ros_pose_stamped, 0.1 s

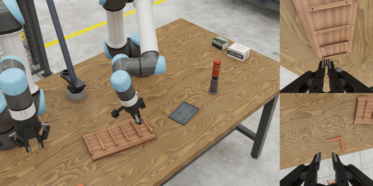R 481 -420 301, 1 -1 -100, 27 96 0, 30. L 469 51 113, 1 29 -96, -90 43 13, 6. Camera 1312 -627 1140, -60 49 -63, 65 76 -2
right_pose: {position: {x: 0.4809, y: -0.4205, z: 0.3010}, orientation: {x: 0.137, y: 0.991, z: -0.003, w: 0.004}}
right_gripper: {position: 0.0300}
left_pose: {position: {x: 0.4690, y: 0.0506, z: 0.1133}, orientation: {x: -0.521, y: 0.840, z: 0.125, w: 0.081}}
left_gripper: {position: 0.0062}

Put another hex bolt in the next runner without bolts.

right_pose: {position: {x: 0.4807, y: -0.4207, z: 0.3009}, orientation: {x: 0.137, y: 0.991, z: -0.002, w: 0.005}}
left_pose: {position: {x: 0.4573, y: 0.0026, z: 0.1005}, orientation: {x: -0.572, y: 0.787, z: 0.151, w: 0.175}}
left_gripper: {position: 0.0050}
